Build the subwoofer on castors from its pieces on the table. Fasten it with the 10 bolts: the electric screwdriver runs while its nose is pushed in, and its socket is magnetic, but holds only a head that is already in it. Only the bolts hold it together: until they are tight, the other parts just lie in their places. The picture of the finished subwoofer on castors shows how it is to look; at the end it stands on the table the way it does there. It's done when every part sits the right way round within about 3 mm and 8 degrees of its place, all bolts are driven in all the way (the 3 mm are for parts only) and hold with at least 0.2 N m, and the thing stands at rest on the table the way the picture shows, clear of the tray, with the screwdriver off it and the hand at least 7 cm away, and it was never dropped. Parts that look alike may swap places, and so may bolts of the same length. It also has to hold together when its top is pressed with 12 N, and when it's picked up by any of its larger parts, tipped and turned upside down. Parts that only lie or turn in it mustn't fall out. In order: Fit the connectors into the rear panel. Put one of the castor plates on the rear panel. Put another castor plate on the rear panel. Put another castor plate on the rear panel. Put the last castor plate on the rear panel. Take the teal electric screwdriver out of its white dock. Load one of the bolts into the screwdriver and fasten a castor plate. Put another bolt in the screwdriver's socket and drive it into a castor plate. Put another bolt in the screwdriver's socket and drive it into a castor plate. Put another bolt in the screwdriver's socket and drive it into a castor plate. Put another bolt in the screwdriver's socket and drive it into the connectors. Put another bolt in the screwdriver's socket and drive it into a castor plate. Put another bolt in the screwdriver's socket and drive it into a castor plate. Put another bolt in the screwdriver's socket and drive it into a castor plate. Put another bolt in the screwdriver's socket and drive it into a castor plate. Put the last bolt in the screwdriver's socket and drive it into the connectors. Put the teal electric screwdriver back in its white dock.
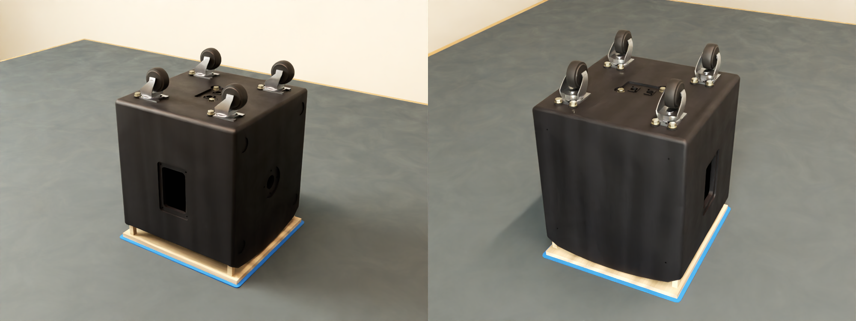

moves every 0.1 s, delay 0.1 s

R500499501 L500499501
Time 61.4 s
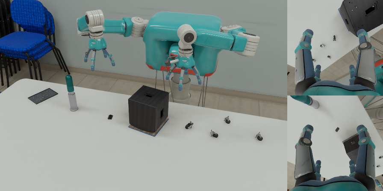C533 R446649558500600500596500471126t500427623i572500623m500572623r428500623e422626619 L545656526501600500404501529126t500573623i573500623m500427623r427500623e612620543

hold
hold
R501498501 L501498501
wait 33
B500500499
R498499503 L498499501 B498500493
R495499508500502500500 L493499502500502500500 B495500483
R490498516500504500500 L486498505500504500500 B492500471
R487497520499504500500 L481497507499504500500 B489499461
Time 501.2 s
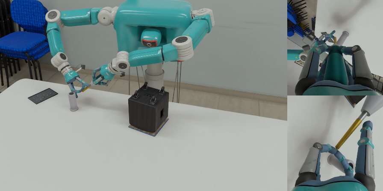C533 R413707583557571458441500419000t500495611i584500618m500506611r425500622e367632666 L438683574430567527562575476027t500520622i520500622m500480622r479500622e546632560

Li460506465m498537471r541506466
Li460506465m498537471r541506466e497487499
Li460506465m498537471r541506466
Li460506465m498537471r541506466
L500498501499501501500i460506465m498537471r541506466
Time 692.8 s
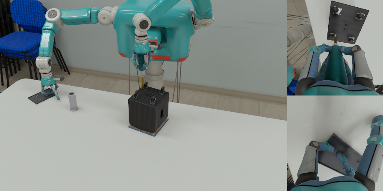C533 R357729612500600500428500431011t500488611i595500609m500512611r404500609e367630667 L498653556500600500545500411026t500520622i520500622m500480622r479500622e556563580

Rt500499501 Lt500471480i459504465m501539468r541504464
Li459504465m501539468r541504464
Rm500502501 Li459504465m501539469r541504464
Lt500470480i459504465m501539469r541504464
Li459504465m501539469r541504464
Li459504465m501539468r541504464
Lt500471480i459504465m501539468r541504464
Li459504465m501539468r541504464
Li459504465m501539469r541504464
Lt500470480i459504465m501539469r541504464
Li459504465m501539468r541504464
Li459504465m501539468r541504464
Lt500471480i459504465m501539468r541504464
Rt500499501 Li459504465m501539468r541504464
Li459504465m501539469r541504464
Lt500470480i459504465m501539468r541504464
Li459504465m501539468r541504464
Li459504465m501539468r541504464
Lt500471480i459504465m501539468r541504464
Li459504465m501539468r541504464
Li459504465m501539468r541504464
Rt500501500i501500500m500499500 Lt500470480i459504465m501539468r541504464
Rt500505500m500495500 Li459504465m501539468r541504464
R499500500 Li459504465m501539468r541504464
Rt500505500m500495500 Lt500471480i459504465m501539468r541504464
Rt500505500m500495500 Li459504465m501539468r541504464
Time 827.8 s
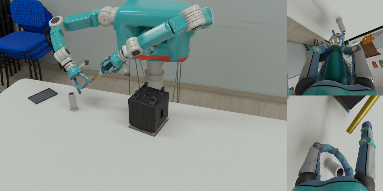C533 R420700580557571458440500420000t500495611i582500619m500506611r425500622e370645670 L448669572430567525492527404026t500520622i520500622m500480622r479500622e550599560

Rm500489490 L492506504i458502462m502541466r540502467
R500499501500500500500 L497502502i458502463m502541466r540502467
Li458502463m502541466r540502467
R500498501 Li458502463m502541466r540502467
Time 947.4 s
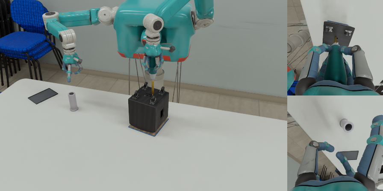C533 R403682589499600500400499500011t500488611i596500608m500512611r406500610e367629651 L510650543500600500545500411026t500520622i520500622m500480622r479500622e564562578

L500503501i458503463m502540467r540503466
L500503502i458503463m502540467r540503466
L500498501i459503463m502540467r540503466
L501497500i459503464m502540467r540503466
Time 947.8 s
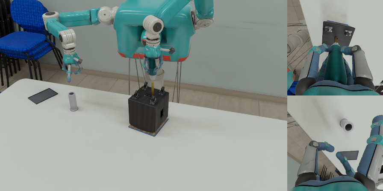C533 R403682589499600500400499500011t500488611i596500608m500512611r406500610e367629651 L510652543500600500545500411026t500520622i520500622m500480622r479500622e563562577

Li458503463m502540467r540503466
Li458503463m502540467r540503466
Li458503463m502540467r540503466
Li458503463m502540467r540503466
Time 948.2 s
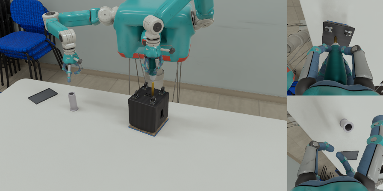C533 R403682589499600500400499500011t500488611i596500608m500512611r406500610e367629651 L510651542500600500545500411026t500520622i520500622m500480622r479500622e564563577

Li458503463m502540467r540503466
Li458503463m502540467r540503466
Li458503463m502540467r540503466
Li458503463m502540467r540503466
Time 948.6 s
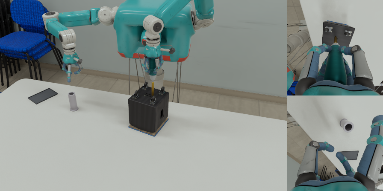C533 R403682589499600500400499500011t500488611i596500608m500512611r406500610e367629651 L510651542500600500545500411026t500520622i520500622m500480622r479500622e564563577

Li458503463m502540467r540503466
Li458503463m502540467r540503466
Li458503463m502540467r540503466
Li458503463m502540467r540503466
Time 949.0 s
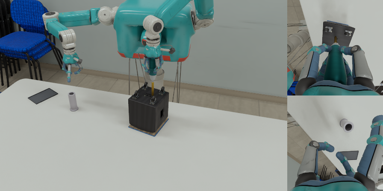C533 R403682589499600500400499500011t500488611i596500608m500512611r406500610e367629651 L510651542500600500545500411026t500520622i520500622m500480622r479500622e564563577

Li458503463m502540467r540503466
Li458503463m502540467r540503466
Li458503463m502540467r540503466
Li458503463m502540467r540503466
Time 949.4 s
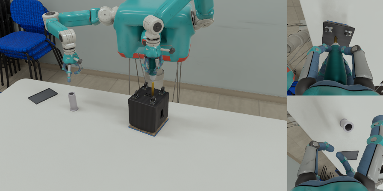C533 R403682589499600500400499500011t500488611i596500608m500512611r406500610e367629651 L510651542500600500545500411026t500520622i520500622m500480622r479500622e564563577

Li458503463m502540467r540503466
Li458503463m502540467r540503466
Li458503463m502540467r540503466
L500500502i458503463m502540467r540503466
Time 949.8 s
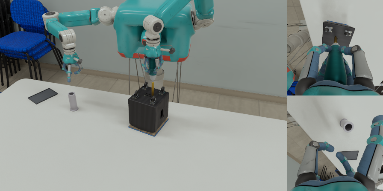C533 R403682589499600500400499500011t500488611i596500608m500512611r406500610e367629651 L510651542500600500545500411026t500520622i520500622m500480622r479500622e564563577

L500501502i458503463m502540467r540503466
L501502501i459503463m502540467r540503466
L501502500i459503464m502540467r540503466
Li459503463m502540467r540503466
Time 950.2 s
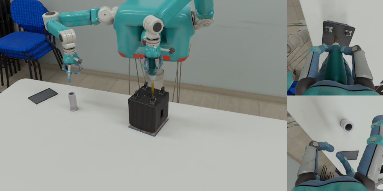C533 R403682589499600500400499500011t500488611i596500608m500512611r406500610e367629651 L510652543500600500545500411026t500520622i520500622m500480622r479500622e563563577

Li458503463m502540467r540503466
Li458503463m502540467r540503466
Li459503463m502540467r540503466
Li459503464m502540467r540503466
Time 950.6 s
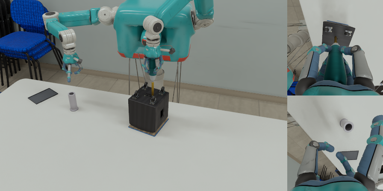C533 R403682589499600500400499500011t500488611i596500608m500512611r406500610e367629651 L510652542500600500545500411026t500520622i520500622m500480622r479500622e563563577

L501502501i459503463m502540467r540503466
L501503501i458503463m502540467r540503466
Li458503463m502540467r540503466
Li459503464m502540467r540503466
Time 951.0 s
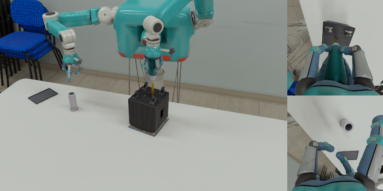C533 R403682589499600500400499500011t500488611i596500608m500512611r406500610e367629651 L510652543500600500545500411026t500520622i520500622m500480622r479500622e563563577

L500503501i459503464m502540467r540503466
Li459503464m502540467r540503466
Lt501470480i458503463m502540467r540503466
Li458503463m502540467r540503466
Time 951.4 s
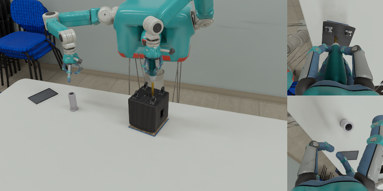C533 R403682589499600500400499500011t500488611i596500608m500512611r406500610e367629651 L510652543500600500545500411026t500520622i520500622m500480622r479500622e563563577

L501503501i459503464m502540467r540503466
Li459503464m502540467r540503466
Li459503463m502540467r540503466
Li458503463m502540467r540503466
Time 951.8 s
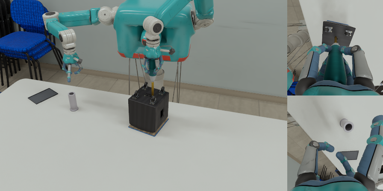C533 R403682589499600500400499500011t500488611i596500608m500512611r406500610e367629651 L510652543500600499545500411026t500520622i520500622m500480622r479500622e563563577

R500499500 L501503500i459503464m502540467r540503466
Li459503464m502540467r540503466
Li459503464m502540467r540503466
Li458503463m502540467r540503466
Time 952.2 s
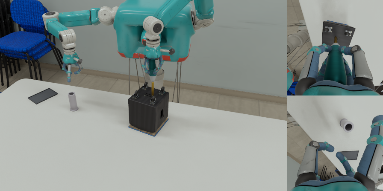C533 R403682589499600500400499500011t500488611i596500608m500512611r406500610e367629651 L510652543500600499545500411026t500520622i520500622m500480622r479500622e563563577

Li459503464m502540467r540503466
Li459503464m502540467r540503466
Li459503464m502540467r540503466
Li459503464m502540467r540503466
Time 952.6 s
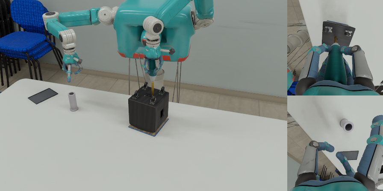C533 R403682589499600500400499500011t500488611i596500608m500512611r406500610e367629651 L510652543500600499545500411026t500520622i520500622m500480622r479500622e563563577

Li459503464m502540467r540503466
Li459503463m502540467r540503466
Li459503464m502540467r540503466
Li459503464m502540467r540503466
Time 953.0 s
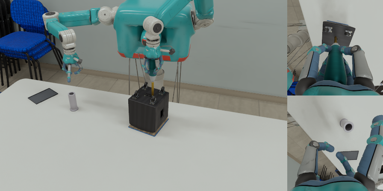C533 R403682589499600500400499500011t500488611i596500608m500512611r406500610e367629651 L510652543500600499545500411026t500520622i520500622m500480622r479500622e563563577

Li459503464m502540467r540503466
Li459503464m502540467r540503466
Li459503464m502540467r540503466
Li459503464m502540467r540503466
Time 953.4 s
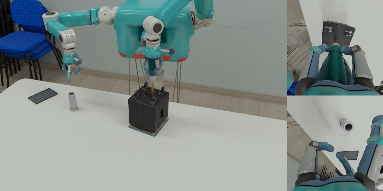C533 R403682589499600500400499500011t500488611i596500608m500512611r406500610e367629651 L510652543500600499545500411026t500520622i520500622m500480622r479500622e563563577

Li459503464m502540467r540503466
Li459503464m502540467r540503466
Li459503464m502540467r540503466
Li459503464m502540467r540503466
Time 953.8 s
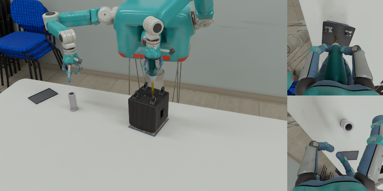C533 R403682589499600500400499500011t500488611i596500608m500512611r406500610e367629651 L510652543500600499545500411026t500520622i520500622m500480622r479500622e563563577

Li459503464m502540467r540503466
Li459503464m502540467r540503466
Li459503464m502540467r540503466
Li459503464m502540467r540503466
